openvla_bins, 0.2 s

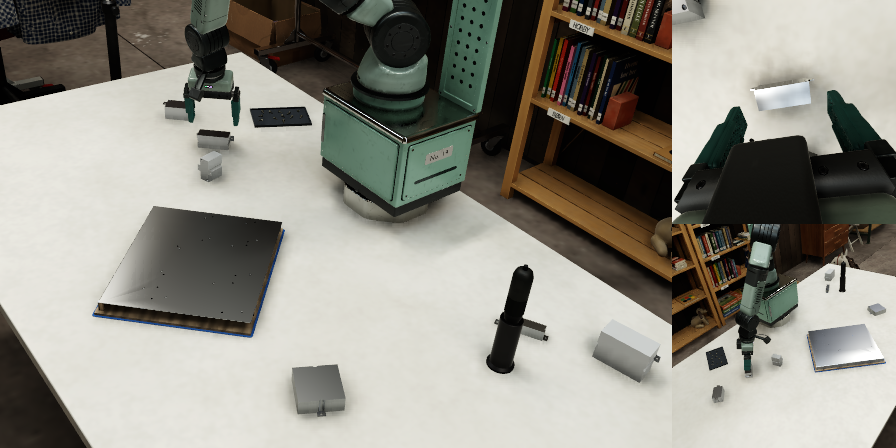R -287 -251 1817, -5 67 74, 100 8 0, 94. Camera 1687, 7 -82 -57

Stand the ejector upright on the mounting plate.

128 136 126 149 131 129 247
